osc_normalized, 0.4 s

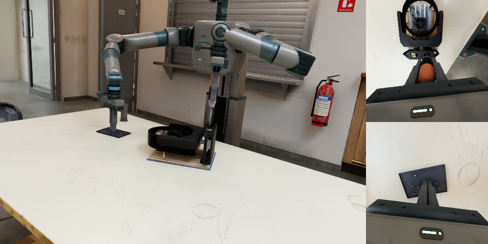R 634 -225 15, 0 0 -100, -17 -98 0, 2. L 545 294 269, 0 -1 -100, -84 -54 0, 35. Base. Camera 1597 917 475, -78 -57 -26, -60 79 8

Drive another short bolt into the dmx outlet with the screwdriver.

[0.017, 0.008, 0.158, 0.027, -0.005, 0.056, 1.00, 0.007, -0.002, 0.109, 0.000, 0.000, 0.000, 0.60, 0.000, 0.000, 0.000]
